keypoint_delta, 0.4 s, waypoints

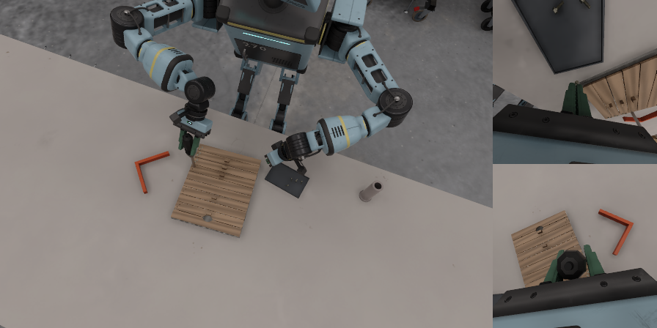R -156 868 467, -25 83 -49, -89 0 45, 35. L 136 1005 497, -33 92 20, -83 -18 -54, 2. Base. Camera 1811, 4 90 43, 100 -5 0

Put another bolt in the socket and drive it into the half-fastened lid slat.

R500504500469501516531501484 L454504524466484477461493457 B500500500
